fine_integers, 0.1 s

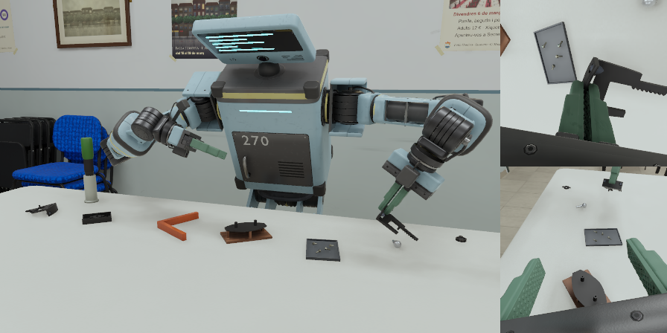R 446 -47 217, -9 93 -35, 95 18 25, 85. L 500 377 129, -15 -49 -86, 28 81 -51, 3. Base. Camera 1408 363 397, -93 -31 -20, -32 95 0
44602,-4703,21735,-11998,-17319,-11248,8500,50025,37678,12878,-4830,-29271,8128,333,0,0,0

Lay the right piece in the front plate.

45153,-2795,22323,-12948,-15508,-10429,8500,49596,34495,14293,-9318,-28759,10252,0,3,20,0
